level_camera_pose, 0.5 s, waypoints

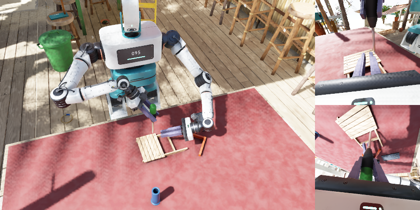R 0 973 853, 62 77 -17, 28 -1 96, 35. L 46 1093 829, -96 29 -2, -3 -3 100, 14. Base. Camera 1186, 1 72 69, 100 -1 0
R500743463562577483528499596035 L512773457404529498497497600014 B500500500

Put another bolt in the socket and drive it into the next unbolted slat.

R498750464561577483528499596000 L508782452431569479470500595000
